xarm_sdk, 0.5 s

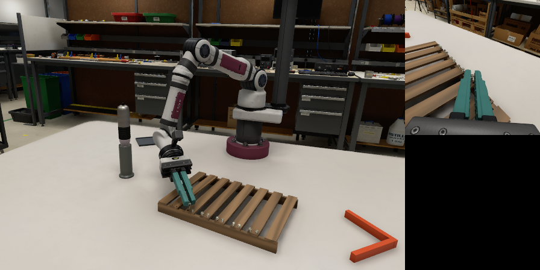R 524 -68 56, 73 58 -35, 62 -79 -2, 6. Camera 1126 136 428, -91 -27 -31, -29 96 3
arm.set_servo_cartesian([524.2, -68.3, 55.6, -176.8, -69.3, 35.0])
arm.set_gripper_position(65)

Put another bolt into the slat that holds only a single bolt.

arm.set_servo_cartesian([526.0, -70.8, 53.4, -177.2, -69.4, 35.2])
arm.set_gripper_position(56)
